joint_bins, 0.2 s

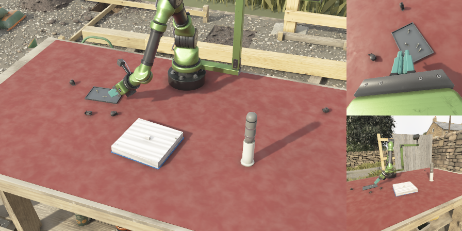R joints -6 30 -20 130 -80 52 -44, 270 -227 54, -16 -75 -64, -98 22 -1, 6. Camera 1655 613 1116, -74 -31 -60, -37 93 -2

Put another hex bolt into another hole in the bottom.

150 115 149 102 184 128 67 0
